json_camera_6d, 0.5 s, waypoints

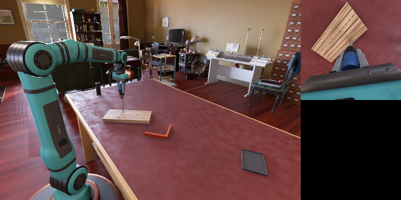R -198 -66 1204, 0 92 38, -80 -23 56, 35. Base. Camera 578, 0 -92 -38
{"arm": {"position": [-0.198, -0.066, 1.204], "rotation": [-0.604, 0.306, -0.736, -0.797, -0.229, 0.559], "gripper": 0.035}, "base": [0.000, 0.000, 0.000]}

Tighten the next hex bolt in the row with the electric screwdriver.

{"arm": {"position": [-0.188, -0.068, 1.202], "rotation": [-0.603, 0.289, -0.744, -0.797, -0.267, 0.542], "gripper": 0.026}, "base": [0.000, 0.000, 0.000]}
